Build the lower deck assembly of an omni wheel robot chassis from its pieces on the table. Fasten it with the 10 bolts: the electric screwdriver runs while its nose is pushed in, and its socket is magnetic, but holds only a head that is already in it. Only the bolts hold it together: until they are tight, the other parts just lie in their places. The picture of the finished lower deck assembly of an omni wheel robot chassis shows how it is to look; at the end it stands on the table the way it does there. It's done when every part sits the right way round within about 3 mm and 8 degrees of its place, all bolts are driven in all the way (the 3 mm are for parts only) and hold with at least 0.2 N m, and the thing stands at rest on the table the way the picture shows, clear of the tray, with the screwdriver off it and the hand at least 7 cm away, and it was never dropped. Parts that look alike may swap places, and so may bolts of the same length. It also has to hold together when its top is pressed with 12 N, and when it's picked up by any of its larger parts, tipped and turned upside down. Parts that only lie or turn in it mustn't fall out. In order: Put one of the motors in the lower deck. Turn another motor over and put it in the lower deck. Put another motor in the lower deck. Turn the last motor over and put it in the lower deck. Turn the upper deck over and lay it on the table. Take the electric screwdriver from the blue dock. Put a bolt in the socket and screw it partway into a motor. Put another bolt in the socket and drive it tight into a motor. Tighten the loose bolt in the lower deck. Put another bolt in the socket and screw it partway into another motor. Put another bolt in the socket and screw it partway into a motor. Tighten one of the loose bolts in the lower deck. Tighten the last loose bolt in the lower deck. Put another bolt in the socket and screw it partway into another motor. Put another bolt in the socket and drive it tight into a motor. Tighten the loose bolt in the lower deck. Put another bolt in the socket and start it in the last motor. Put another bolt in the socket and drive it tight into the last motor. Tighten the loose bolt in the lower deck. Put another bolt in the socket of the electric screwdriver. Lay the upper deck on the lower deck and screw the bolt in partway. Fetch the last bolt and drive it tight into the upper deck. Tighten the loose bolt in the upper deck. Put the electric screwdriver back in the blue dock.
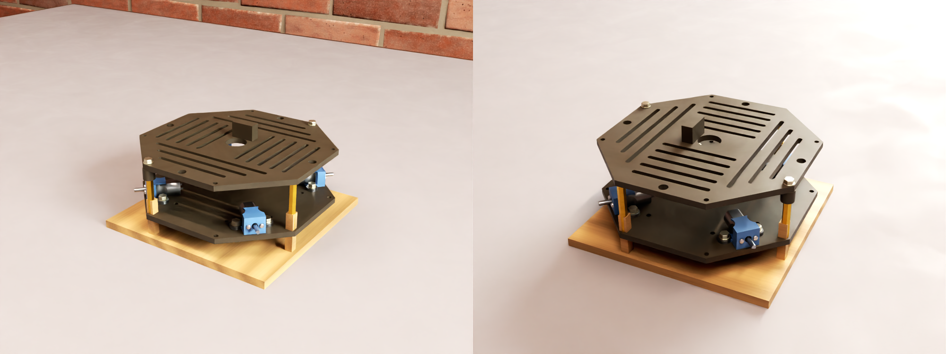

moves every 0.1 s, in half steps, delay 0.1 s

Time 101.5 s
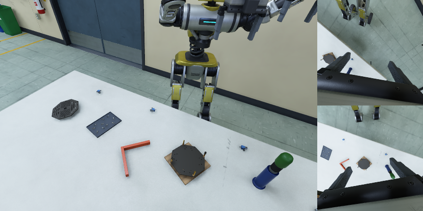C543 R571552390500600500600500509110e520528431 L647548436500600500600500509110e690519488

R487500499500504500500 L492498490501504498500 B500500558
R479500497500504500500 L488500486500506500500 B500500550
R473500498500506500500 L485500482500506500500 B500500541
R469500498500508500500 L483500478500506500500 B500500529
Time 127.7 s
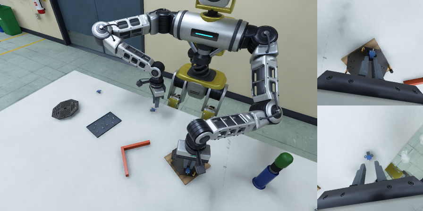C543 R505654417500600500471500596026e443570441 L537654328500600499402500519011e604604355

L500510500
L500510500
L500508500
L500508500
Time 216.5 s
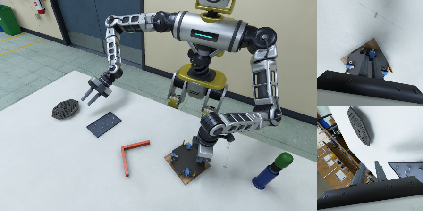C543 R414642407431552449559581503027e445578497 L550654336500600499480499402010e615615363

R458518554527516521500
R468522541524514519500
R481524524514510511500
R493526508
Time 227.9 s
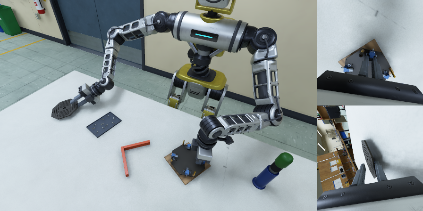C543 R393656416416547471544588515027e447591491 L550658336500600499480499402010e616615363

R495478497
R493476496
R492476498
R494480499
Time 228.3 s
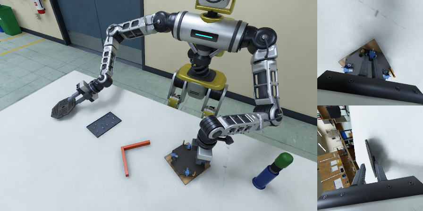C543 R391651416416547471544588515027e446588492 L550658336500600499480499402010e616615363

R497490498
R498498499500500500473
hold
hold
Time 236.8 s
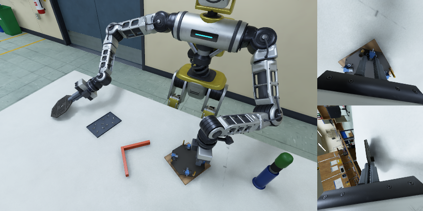C543 R391648415417547471544588515003e445586493 L550658336500600499480499402025e616615363

R502436497
R507432488492498498500 L500494500
R522450467475494487500 L500480500
R536468447459490475500 L499464502500504500505
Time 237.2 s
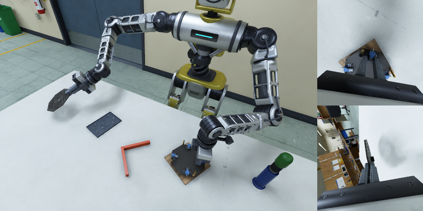C543 R392635413418547468546588512003e444579495 L550657336500600500480500402018e616615363

R546480439451490468500 L491450507500520504500
R555484440452490464500 L479444515500536507500e499472474
R558486442455488462500 L462450528498548508500e492464467
R562486444459488459500 L449460539497554510500e483462471
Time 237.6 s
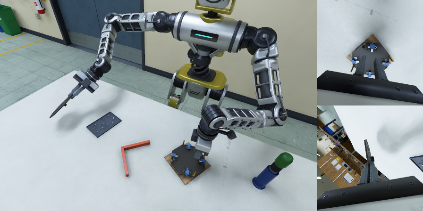C543 R403631400434551444567573487003e444575497 L546646339496600499462498408023e616612360

R568488450462488454500 L440466546496562511500
R572488454463488452500 L435466550495570513500
R573490460469488451500 L434468551492576514500
R575492464472488450500 L435470550486582515500
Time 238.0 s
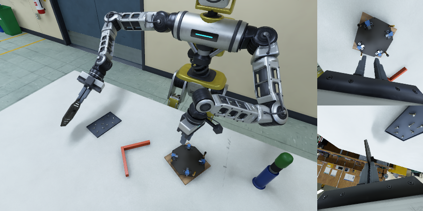C543 R419628389458551425589539477003e444573498 L533639349487599499422489438023e610606355

R578494467474488447500 L433468549484586516500
R580498471479488445500 L433468549481586516500
R582498477482488445500 L435468550479584515500
R576498485486488450500 L440470546480574514500
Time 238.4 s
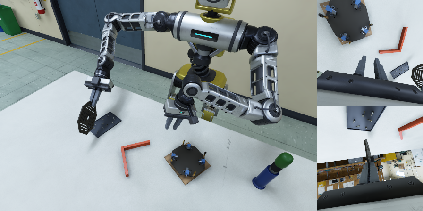C543 R436627382486548413598496482003e444574497 L518632360475597498403475500023e601602353

R554500492493490465500 L458478531487548511500
R530502497496494479500 L475488518491526507500
R522502499498496485500 L483492513493518503500
R522502499499496486500 L483490513495518504500
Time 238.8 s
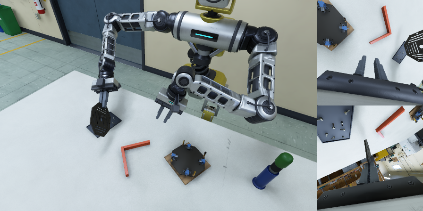C543 R447627381503544410595471489003e444574496 L510627366468595498411471535023e595599353

R522502499499496486500 L483490513495516504500
R524500498498494485500 L485492514493516503500
R523502500498494485500e494482487 L483492513493518503500
R523502500499496483500 L482490515493518503500
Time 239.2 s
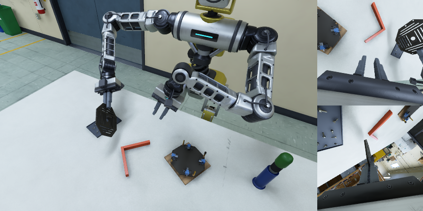C543 R453628381512542410591458493003e443572494 L505625370465594499418470549023e591596353

R527504502501494479500 L479490515492516505500
R528506503501494479500 L478490517492516505500
R527502502501494479500 L478488517493518503500
R530504504501494479500 L478488517493518503500
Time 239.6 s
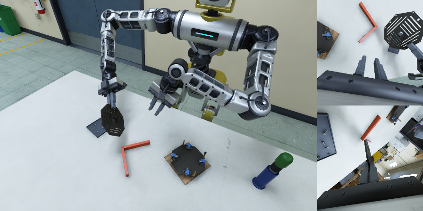C543 R458628381521540411584446496003e442570492 L501623373463593498425471560023e588595353

R535502504503492476500 L474488520492520505500
R555506510506488464500e492492479 L468490523490524505500
R569508513508484451500 L464496525488526504500
R569508518509482450500 L473510514492516502500
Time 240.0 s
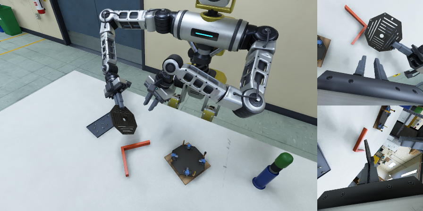C543 R470629383540534415565424500003e440569488 L494621378459591498440474575023e581592355

R561510523510482457500 L484518504498506503500
R545506518510486468500 L493514500
R529504510507492481500 L498506499500500500500
R513502505503496490500
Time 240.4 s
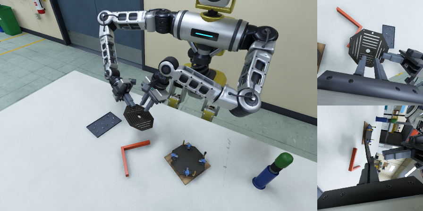C543 R480631386556528422545411500003e440569484 L492624379458591499442474577023e580593355

hold
hold
hold
hold
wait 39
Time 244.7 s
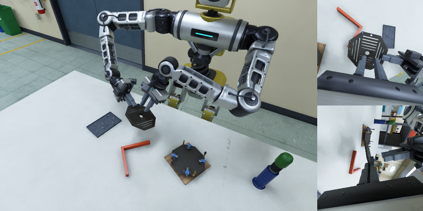C543 R481631387557527423543410500003e439569483 L492624379458591498442475577023e580593355

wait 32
L495512501502500501500
L487528502
L486532501501500503500
L486528501
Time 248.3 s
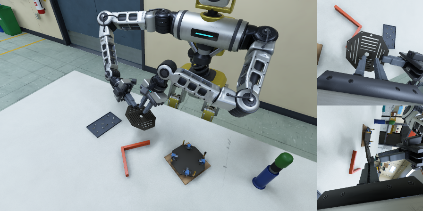C543 R481631387557527423543410500003e439569483 L490628379458591499442474577023e579594356

L488526500
L490522501
L493514500
L497504501500502500476
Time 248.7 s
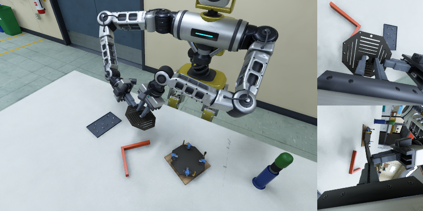C543 R481631387557527423543410500003e439569483 L487633379457590499442473577023e579597358

hold
hold
hold
hold
hold
hold
hold
L500500500
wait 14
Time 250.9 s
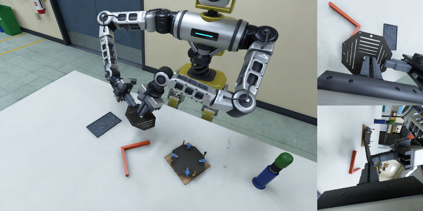C543 R481631387557527423543410500003e439569483 L487633379457590499443473578007e579597358

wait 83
R500500500500500500517
hold
hold
hold
hold
hold
R499498502
R489494514
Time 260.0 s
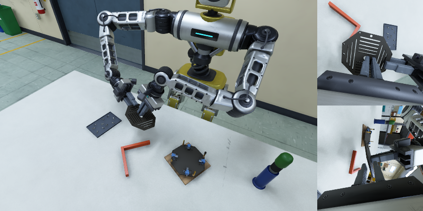C543 R481631387557527423543410500020e439569483 L487633379457590500443473578007e579597358

R479490527500500500489
R470488538501500503500
R466488540499498509500
R468494530497494521500
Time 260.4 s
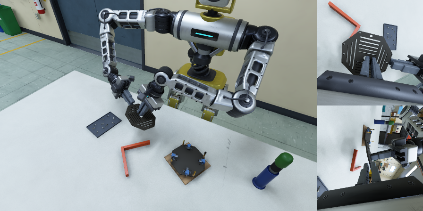C543 R476629392557528423544410500009e441567490 L487633379457590500443473578007e579597358

R469500516494488536500 L501502503
R470502510496484546500 L503512511500498496500
R470502510495480551500 L505526522502498489500
R470502510495476555500 L508544533501498479500
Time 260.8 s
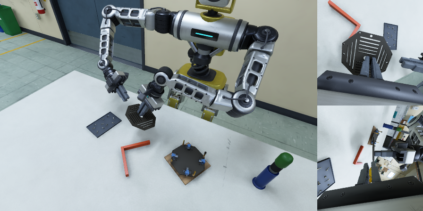C543 R470629397555540426564424507009e443565497 L487634380458591500442474577007e578597359

R469504512496470561500 L511556544501498471500
R471504513496462565500 L516564551500496461500
R468504514497456568500 L516566551501494456500
R468506514501448568500 L511564539501496463500
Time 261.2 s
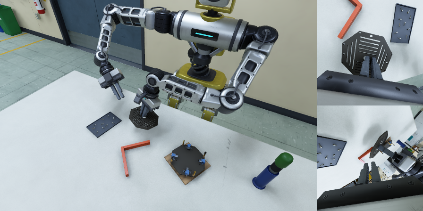C543 R463629400548561436587460528009e444565499 L490646389479598500436487576007e569599366

R468506514503442569500 L507558523501498475500
R467504515505438566500 L504544509500498488500
R467502515508434561500 L502530504499500497500
R467502515512432554500 L500520500
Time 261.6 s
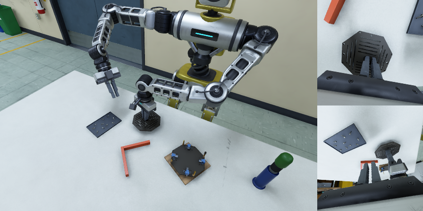C543 R456630403534583455576504565009e443563497 L492659395500600500433500574007e561600375

R466502514513434548500 L498514499500500500500
R466500514515438542500 L500510500
R467498515516442535500 L500508500
R468498514519446527500 L501506498
